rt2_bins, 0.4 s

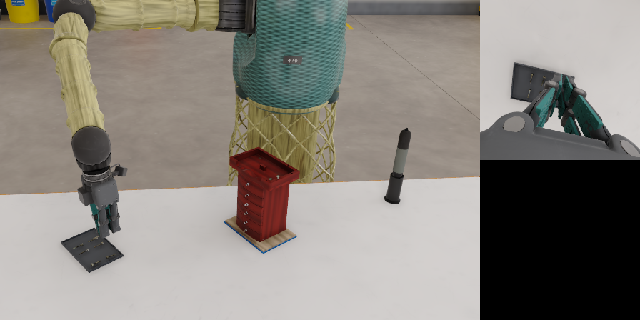R 803 -455 80, -5 5 -100, 73 68 0, 6. Base. Camera 1823 -93 854, -87 -4 -49, -6 100 3

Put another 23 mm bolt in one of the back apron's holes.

0 110 163 193 170 165 125 254 128 128 128
